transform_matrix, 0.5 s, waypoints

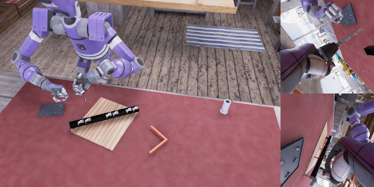R 484 41 80, 78 55 -32, -57 82 1, 0, tips 18 39 106, 19 52 107, 7 44 64, -10 42 58. L 549 194 236, 96 -13 -24, 16 98 10, 0, tips 37 -65 103, 20 -35 72, 5 -35 70, -9 -30 66. Base. Camera 1317 710 1082, -70 -15 -70, -21 98 -1
right matrix: -0.262 -0.574 0.776 0.484 -0.177 0.819 0.546 0.041 -0.949 0.006 -0.316 0.080; gripper: 0.000; thumb: 0.018 0.039 0.106; index: 0.019 0.052 0.107; middle: 0.007 0.044 0.064; ring: -0.010 0.042 0.058
left matrix: -0.227 0.161 0.960 0.549 0.136 0.982 -0.133 0.194 -0.964 0.100 -0.245 0.236; gripper: 0.000; thumb: 0.037 -0.065 0.103; index: 0.020 -0.035 0.072; middle: 0.005 -0.035 0.070; ring: -0.009 -0.030 0.066
base: 0.000 0.000 0.000

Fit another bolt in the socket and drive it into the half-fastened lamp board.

right matrix: -0.216 -0.578 0.787 0.485 -0.146 0.816 0.559 0.043 -0.965 0.006 -0.261 0.080; thumb: 0.018 0.042 0.104; index: 0.020 0.049 0.106; ring: -0.010 0.041 0.058
left matrix: -0.168 0.293 0.941 0.566 0.164 0.950 -0.267 0.087 -0.972 0.110 -0.207 0.231; thumb: 0.034 -0.073 0.097; index: 0.022 -0.043 0.055; middle: 0.006 -0.042 0.056; ring: -0.010 -0.042 0.049
